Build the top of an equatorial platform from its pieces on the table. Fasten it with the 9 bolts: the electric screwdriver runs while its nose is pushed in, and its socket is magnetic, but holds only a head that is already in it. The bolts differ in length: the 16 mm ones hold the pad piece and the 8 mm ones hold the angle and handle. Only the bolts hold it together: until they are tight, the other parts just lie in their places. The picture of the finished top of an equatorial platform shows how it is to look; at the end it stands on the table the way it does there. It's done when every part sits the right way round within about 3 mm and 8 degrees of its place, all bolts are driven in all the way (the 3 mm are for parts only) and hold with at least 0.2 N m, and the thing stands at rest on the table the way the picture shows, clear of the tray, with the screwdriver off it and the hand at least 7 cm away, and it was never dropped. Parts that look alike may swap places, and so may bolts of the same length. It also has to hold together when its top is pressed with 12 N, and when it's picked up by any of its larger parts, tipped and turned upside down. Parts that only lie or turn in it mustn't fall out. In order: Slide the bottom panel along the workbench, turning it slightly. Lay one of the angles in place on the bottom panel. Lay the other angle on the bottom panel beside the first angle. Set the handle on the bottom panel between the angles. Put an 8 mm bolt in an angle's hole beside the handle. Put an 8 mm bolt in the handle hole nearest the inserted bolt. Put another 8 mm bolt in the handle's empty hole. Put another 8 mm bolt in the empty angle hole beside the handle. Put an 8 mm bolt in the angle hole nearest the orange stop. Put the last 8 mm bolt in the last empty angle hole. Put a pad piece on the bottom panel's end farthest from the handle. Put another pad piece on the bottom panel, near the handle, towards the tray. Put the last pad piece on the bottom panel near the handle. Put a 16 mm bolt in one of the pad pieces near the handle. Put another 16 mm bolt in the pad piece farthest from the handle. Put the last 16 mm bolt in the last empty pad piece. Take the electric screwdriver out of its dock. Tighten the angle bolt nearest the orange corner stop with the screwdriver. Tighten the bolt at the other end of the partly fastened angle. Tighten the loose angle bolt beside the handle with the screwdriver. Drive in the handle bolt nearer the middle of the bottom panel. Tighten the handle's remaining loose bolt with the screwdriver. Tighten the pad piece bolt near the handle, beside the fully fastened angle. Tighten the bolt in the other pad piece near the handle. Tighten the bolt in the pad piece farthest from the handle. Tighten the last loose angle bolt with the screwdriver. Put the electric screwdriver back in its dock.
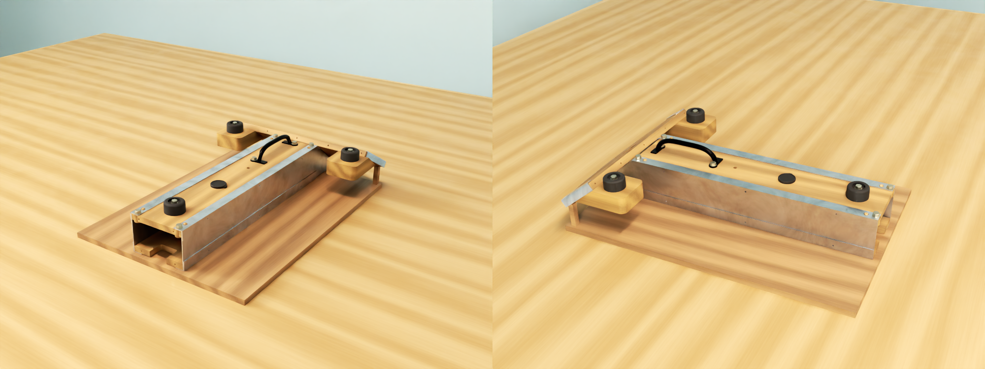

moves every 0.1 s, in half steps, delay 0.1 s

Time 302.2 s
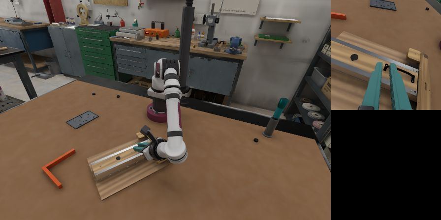C533 R477629376443558558562484577013

R510480513491450455500
R511486520491448455500
R512494522491450455500
R511500524491450455500
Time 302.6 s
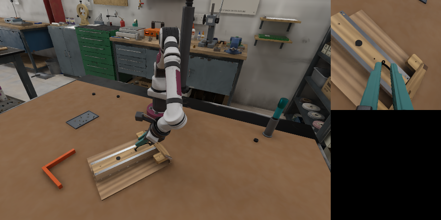C533 R478625378447577536530477593016

R510504524491450455500
R509506521491450455500
R508508516490452457500
R506512511490456461500
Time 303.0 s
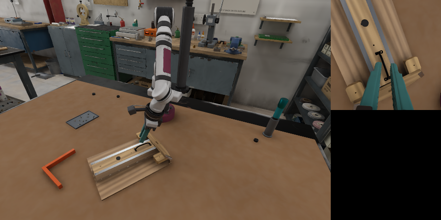C533 R480625384469594512482482597016

R502514505492462466500
R500520500495468472500
R499526497496474479500
R499526497497482486500
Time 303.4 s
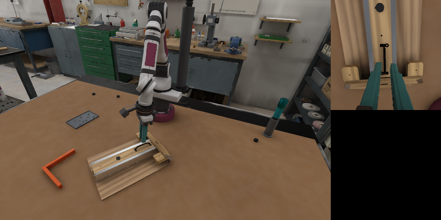C533 R481628386492600501453495588016

R498520499499492493500
R498514499
hold
hold
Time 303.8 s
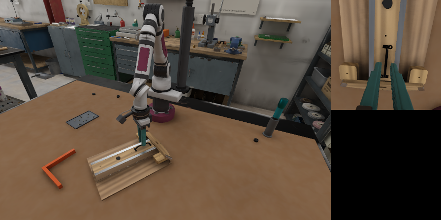C533 R480633386499600499446500584016

hold
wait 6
R500502500
R501506498
R501510498
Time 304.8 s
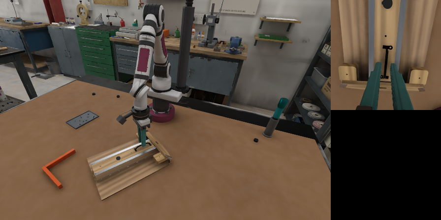C533 R480633385498600499446500584016

R503512499
R502512501
R501510503
R499508502
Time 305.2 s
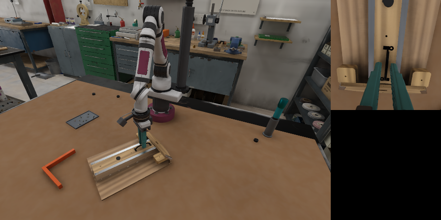C533 R481636385498600499446500584016

hold
R500502500
R500500500500500500495
hold
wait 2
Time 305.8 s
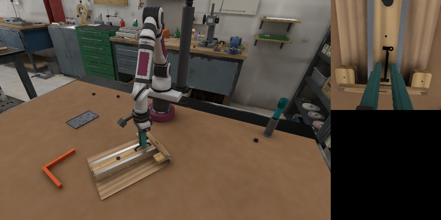C533 R481637386498600499446500584016

hold
R500500500500500500497
hold
R500500500500500500497
